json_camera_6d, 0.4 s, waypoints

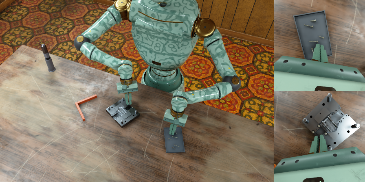R -46 64 1550, 8 89 44, -99 13 -9, 6. L 186 218 1447, -12 84 53, -92 -29 25, 2. Base. Camera 1279, -2 -63 -77
{"right": {"position": [-0.046, 0.064, 1.550], "rotation": [0.139, 0.430, -0.892, -0.987, 0.134, -0.089], "gripper": 0.006}, "left": {"position": [0.186, 0.218, 1.447], "rotation": [-0.361, 0.458, -0.812, -0.925, -0.287, 0.249], "gripper": 0.002}, "base": [0.000, 0.000, 0.000]}

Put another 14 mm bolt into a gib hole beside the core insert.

{"right": {"position": [-0.046, 0.066, 1.552], "rotation": [0.139, 0.430, -0.892, -0.987, 0.134, -0.089], "gripper": 0.000}, "left": {"position": [0.185, 0.198, 1.424], "rotation": [-0.347, 0.471, -0.811, -0.928, -0.296, 0.225], "gripper": 0.000}, "base": [0.000, 0.000, 0.000]}
